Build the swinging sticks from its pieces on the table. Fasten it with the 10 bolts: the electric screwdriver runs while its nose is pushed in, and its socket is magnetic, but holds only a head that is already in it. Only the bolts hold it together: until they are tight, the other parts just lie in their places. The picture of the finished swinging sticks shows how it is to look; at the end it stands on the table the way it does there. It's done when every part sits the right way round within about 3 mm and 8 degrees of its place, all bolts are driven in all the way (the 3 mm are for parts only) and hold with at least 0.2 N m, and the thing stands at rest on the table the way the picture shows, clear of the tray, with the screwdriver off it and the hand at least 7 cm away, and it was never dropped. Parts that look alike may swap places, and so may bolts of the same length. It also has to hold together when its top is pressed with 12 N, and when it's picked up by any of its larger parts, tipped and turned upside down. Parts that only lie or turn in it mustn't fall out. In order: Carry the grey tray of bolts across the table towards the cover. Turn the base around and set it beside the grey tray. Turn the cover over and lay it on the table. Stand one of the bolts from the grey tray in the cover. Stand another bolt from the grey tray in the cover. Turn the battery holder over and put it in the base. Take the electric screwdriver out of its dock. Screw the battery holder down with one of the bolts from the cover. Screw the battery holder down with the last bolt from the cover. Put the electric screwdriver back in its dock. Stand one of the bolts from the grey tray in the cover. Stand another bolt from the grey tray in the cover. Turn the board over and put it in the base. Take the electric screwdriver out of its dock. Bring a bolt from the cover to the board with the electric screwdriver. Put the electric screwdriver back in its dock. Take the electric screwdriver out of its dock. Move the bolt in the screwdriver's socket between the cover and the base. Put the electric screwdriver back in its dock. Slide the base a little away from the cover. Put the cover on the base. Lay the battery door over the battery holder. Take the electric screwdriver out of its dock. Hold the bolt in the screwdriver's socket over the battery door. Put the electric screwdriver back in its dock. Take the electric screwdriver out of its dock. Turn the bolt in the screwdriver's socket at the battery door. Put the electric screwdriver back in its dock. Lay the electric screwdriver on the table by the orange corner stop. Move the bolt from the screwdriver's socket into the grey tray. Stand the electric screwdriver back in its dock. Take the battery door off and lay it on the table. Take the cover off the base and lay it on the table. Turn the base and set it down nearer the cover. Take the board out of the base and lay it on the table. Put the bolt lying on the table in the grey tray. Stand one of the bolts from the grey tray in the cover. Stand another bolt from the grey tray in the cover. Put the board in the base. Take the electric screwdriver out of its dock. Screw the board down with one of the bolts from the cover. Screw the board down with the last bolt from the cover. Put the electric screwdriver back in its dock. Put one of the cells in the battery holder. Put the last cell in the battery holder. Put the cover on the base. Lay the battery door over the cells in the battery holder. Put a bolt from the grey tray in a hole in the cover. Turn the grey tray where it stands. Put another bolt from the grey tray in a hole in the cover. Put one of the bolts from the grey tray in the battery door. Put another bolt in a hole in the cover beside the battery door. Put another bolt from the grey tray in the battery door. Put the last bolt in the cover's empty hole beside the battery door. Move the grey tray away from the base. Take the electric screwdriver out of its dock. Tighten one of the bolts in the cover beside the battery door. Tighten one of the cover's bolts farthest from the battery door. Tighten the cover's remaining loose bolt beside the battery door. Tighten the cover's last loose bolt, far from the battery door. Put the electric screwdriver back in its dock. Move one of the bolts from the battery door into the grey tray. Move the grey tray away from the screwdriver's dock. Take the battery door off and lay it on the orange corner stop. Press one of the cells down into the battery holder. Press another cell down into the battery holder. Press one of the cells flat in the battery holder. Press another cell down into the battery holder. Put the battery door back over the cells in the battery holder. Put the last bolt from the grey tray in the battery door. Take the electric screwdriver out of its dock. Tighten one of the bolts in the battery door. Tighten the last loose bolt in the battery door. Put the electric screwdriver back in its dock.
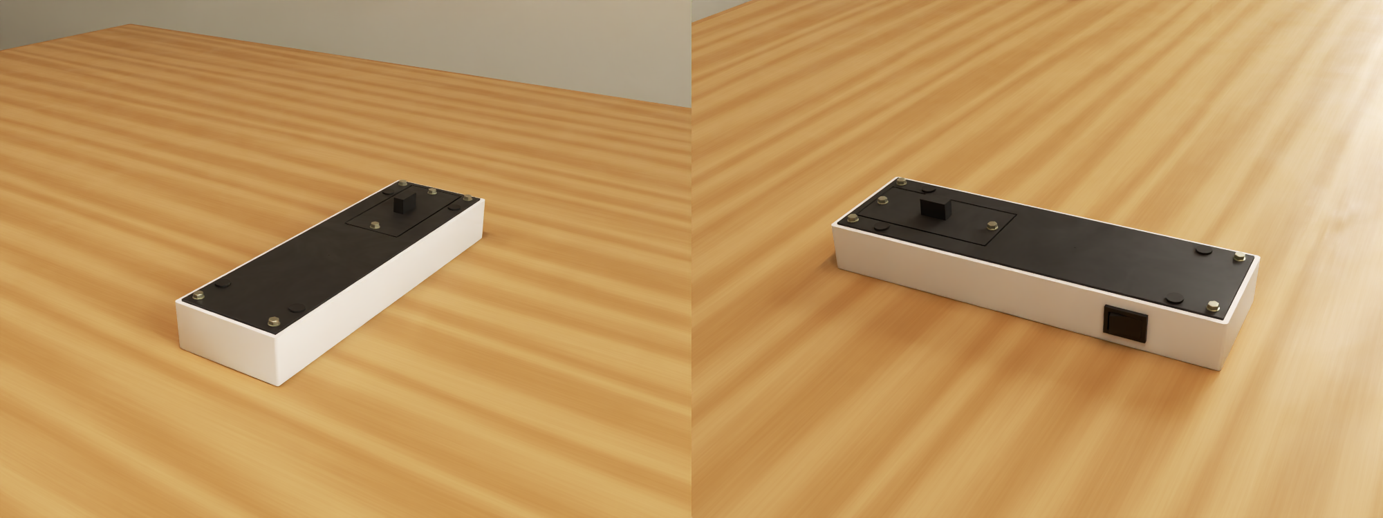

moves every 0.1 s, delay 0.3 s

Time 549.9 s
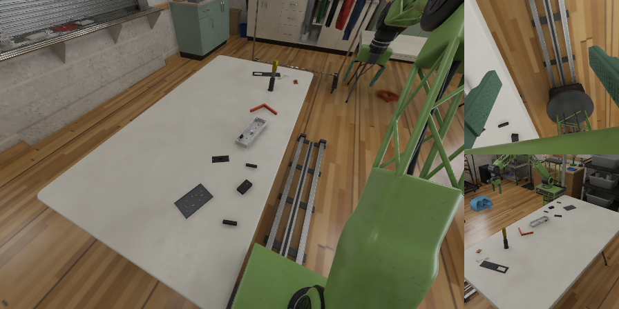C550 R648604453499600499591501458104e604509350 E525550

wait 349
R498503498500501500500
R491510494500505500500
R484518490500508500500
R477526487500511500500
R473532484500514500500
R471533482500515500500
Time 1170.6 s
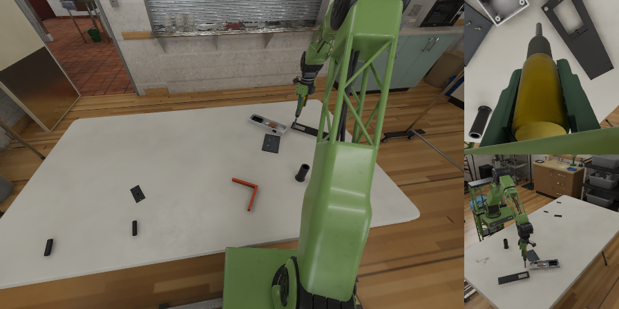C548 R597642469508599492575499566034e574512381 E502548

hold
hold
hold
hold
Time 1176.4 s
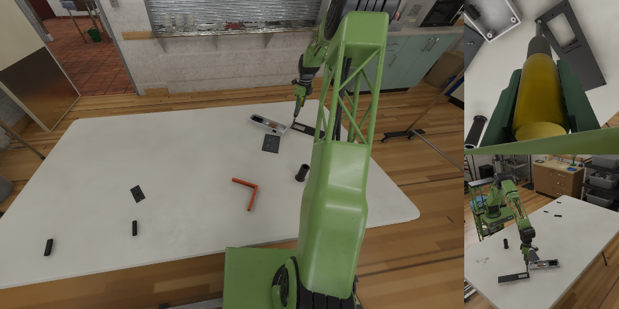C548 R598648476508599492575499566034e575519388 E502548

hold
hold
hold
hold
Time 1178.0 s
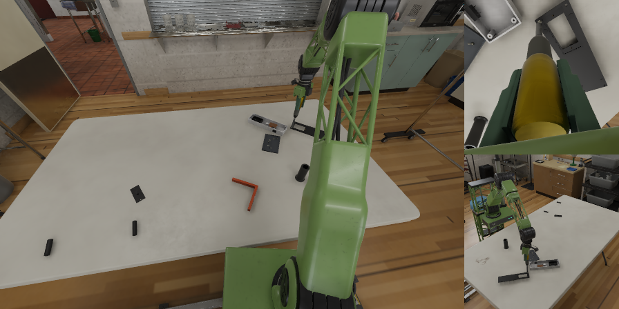C548 R598648476508599491575499566034e575519388 E502548

R498500499501519500500
R498500499500518500500
R499500500500518500500
R499500499501519500500
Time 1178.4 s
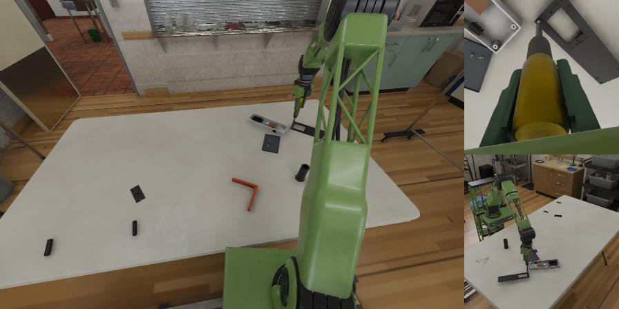C548 R597649476506599490590499544034e575520388 E502548

R499501499500519500500
R499501499500519499500
R499501500500519499500
R499502499500519500500
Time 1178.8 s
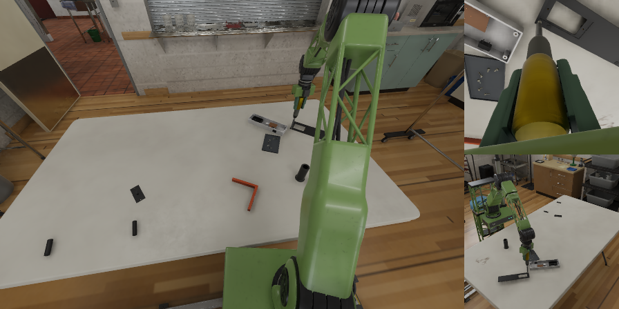C548 R596649476502599489599499516034e576520388 E502548

R499503500500518500500
R499502500501518500500
R499502501500519500500
R499503501500519500500
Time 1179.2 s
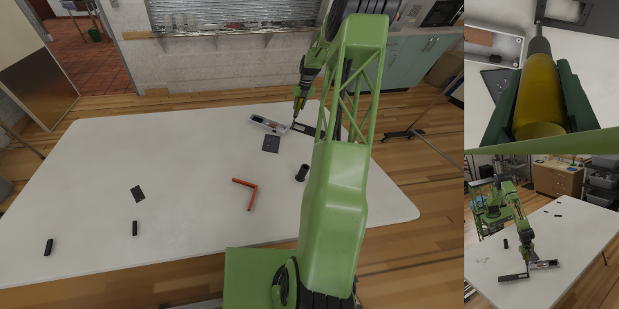C548 R596649476500599489599499487034e576520389 E502548

R499503501500519500500
R499502501500519500500
R499504501500518499500
R499504500500517499500
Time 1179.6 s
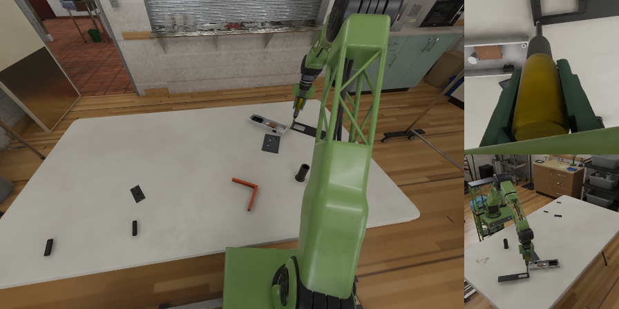C548 R595649476496599490591499459034e577520388 E502548

R500503500500512499500
R500503500
R499501500
R499499499
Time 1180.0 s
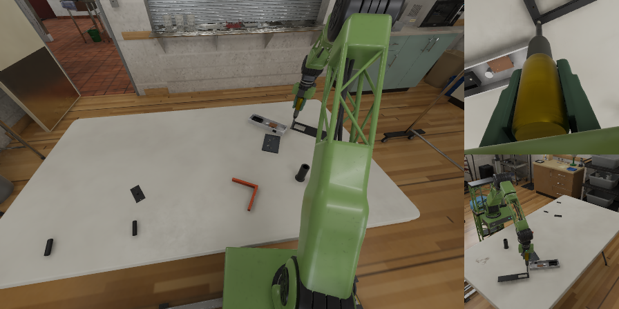C548 R595650477494599492576500435034e578520388 E502548

R500498500
R500497500
R499496500
R499492500
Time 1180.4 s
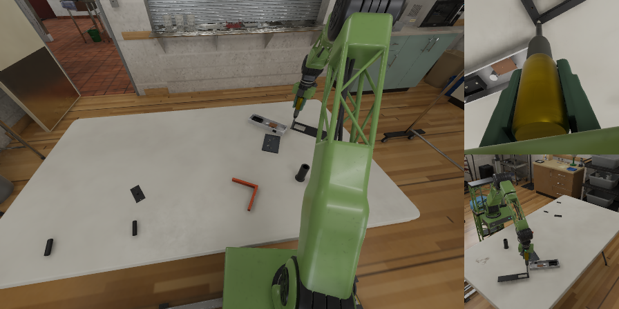C548 R595649476494600492573499432034e577519388 E502548

R501489501
R503487501501500501500
R505489502
R506491502
